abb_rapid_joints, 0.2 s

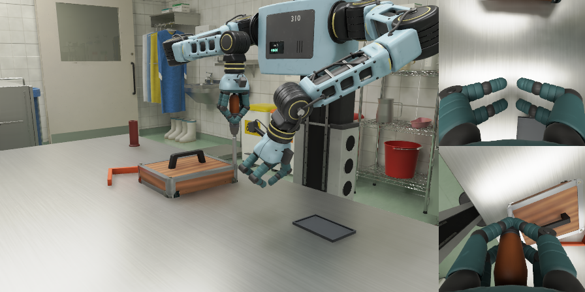R joints 74 24 -86 119 -106 95 -62, 335 -15 197, 2 -1 -100, 91 -41 2, 0, tips 20 -3 129, 19 6 130, -19 5 130, -19 -4 129. L joints 74 58 -103 92 105 -51 23, 461 222 80, 0 -42 -91, -100 1 0, 12, tips 19 14 109, 19 -14 109, -19 -14 109, -19 14 109. Torso joints 745. Base. Camera 1093 836 366, -62 -75 -22, -77 64 -1
T_ROB_R: MoveAbsJ [73.5,23.5,-86.3,118.5,-105.8,95.0,-61.9], vmax, fine, tool0;
T_ROB_R: g_MoveTo 0.0;
T_ROB_R: Set_thumb [20.5,-3.1,129.2];
T_ROB_R: Set_index [18.6,6.3,129.9];
T_ROB_R: Set_middle [-18.6,5.2,129.7];
T_ROB_R: Set_ring [-18.6,-4.3,128.9];
T_ROB_L: MoveAbsJ [73.7,58.3,-103.0,92.3,104.8,-51.0,23.2], vmax, fine, tool0;
T_ROB_L: g_MoveTo 12.1;
T_ROB_L: Set_thumb [18.6,14.0,109.2];
T_ROB_L: Set_index [18.6,-14.3,109.2];
T_ROB_L: Set_middle [-18.6,-13.7,109.3];
T_ROB_L: Set_ring [-18.6,13.8,109.4];
Set_torso [745.4];
Set_base [0.0,0.0,0.0];

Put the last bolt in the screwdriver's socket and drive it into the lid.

T_ROB_R: MoveAbsJ [73.3,23.6,-86.6,118.4,-106.1,94.7,-62.0], vmax, fine, tool0;
T_ROB_R: Set_thumb [18.2,19.4,114.0];
T_ROB_R: Set_index [18.6,-26.3,105.4];
T_ROB_R: Set_middle [-18.6,-26.8,105.3];
T_ROB_R: Set_ring [-18.6,25.7,105.9];
T_ROB_L: MoveAbsJ [73.7,58.3,-102.9,92.2,104.8,-51.1,23.1], vmax, fine, tool0;
T_ROB_L: g_MoveTo 12.0;
T_ROB_L: Set_thumb [18.6,14.1,109.2];
T_ROB_L: Set_index [18.6,-14.7,109.0];
